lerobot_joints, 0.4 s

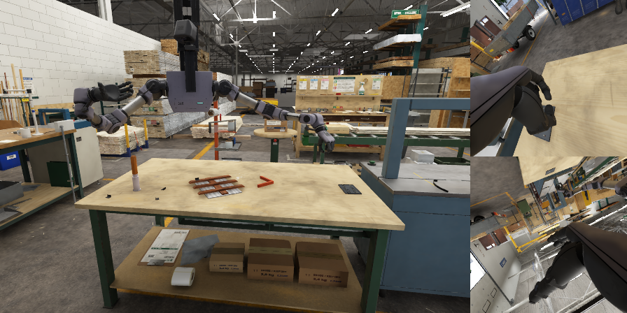R joints 28 47 84 -47 63 -5, 580 -348 1380, 84 38 40, -29 92 -27, 96, tips 15 -12 123, 26 105 124, 5 106 125, -16 106 122, -40 102 103. L joints 13 61 61 65 -52 -11, 452 753 996, -1 0 -100, -96 -29 0, 1, tips 16 -34 108, 22 -58 109, 5 -44 74, -11 -40 66, -27 -38 60. Torso joints 554. Base. Camera 1791 -133 1384, -94 23 -26, 24 97 0
{"right_j1.pos": 28.0, "right_j2.pos": 46.8, "right_j3.pos": 83.7, "right_j4.pos": -46.9, "right_j5.pos": 63.4, "right_j6.pos": -5.1, "right_grip.pos": 100, "right_thumb_x.pos": 15.1, "right_thumb_y.pos": -12.0, "right_thumb_z.pos": 123.1, "right_index_x.pos": 25.9, "right_index_y.pos": 105.5, "right_index_z.pos": 124.4, "right_middle_x.pos": 5.0, "right_middle_y.pos": 106.2, "right_middle_z.pos": 125.3, "right_ring_x.pos": -16.1, "right_ring_y.pos": 106.3, "right_ring_z.pos": 121.7, "right_little_x.pos": -39.7, "right_little_y.pos": 102.1, "right_little_z.pos": 103.2, "left_j1.pos": 13.5, "left_j2.pos": 61.2, "left_j3.pos": 60.7, "left_j4.pos": 65.0, "left_j5.pos": -52.3, "left_j6.pos": -11.1, "left_grip.pos": 1, "left_thumb_x.pos": 15.9, "left_thumb_y.pos": -34.5, "left_thumb_z.pos": 107.9, "left_index_x.pos": 21.9, "left_index_y.pos": -58.1, "left_index_z.pos": 109.1, "left_middle_x.pos": 5.0, "left_middle_y.pos": -43.7, "left_middle_z.pos": 74.1, "left_ring_x.pos": -11.3, "left_ring_y.pos": -40.4, "left_ring_z.pos": 66.2, "left_little_x.pos": -27.1, "left_little_y.pos": -37.9, "left_little_z.pos": 59.7, "t1.pos": 554.0, "forward.pos": 0.0, "left.pos": 0.0, "turn_left.pos": 0.0}

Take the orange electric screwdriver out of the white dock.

{"right_j1.pos": 28.2, "right_j2.pos": 46.7, "right_j3.pos": 83.6, "right_j4.pos": -46.9, "right_j5.pos": 63.4, "right_j6.pos": -5.3, "right_grip.pos": 100, "right_thumb_x.pos": 15.0, "right_thumb_y.pos": -11.9, "right_thumb_z.pos": 123.1, "right_index_x.pos": 25.9, "right_index_y.pos": 105.4, "right_index_z.pos": 124.4, "right_middle_x.pos": 5.0, "right_middle_y.pos": 106.2, "right_middle_z.pos": 125.3, "right_ring_x.pos": -16.1, "right_ring_y.pos": 106.2, "right_ring_z.pos": 121.8, "right_little_x.pos": -39.7, "right_little_y.pos": 102.0, "right_little_z.pos": 103.2, "left_j1.pos": 13.2, "left_j2.pos": 61.2, "left_j3.pos": 60.9, "left_j4.pos": 65.1, "left_j5.pos": -52.0, "left_j6.pos": -11.0, "left_grip.pos": 2, "left_thumb_x.pos": 15.9, "left_thumb_y.pos": -34.3, "left_thumb_z.pos": 108.0, "left_index_x.pos": 22.2, "left_index_y.pos": -58.2, "left_index_z.pos": 109.2, "left_middle_x.pos": 5.0, "left_middle_y.pos": -43.7, "left_middle_z.pos": 74.2, "left_ring_x.pos": -11.4, "left_ring_y.pos": -40.4, "left_ring_z.pos": 66.3, "left_little_x.pos": -27.1, "left_little_y.pos": -37.9, "left_little_z.pos": 59.8, "t1.pos": 554.0, "forward.pos": -21.6, "left.pos": 67.5, "turn_left.pos": -11.0}
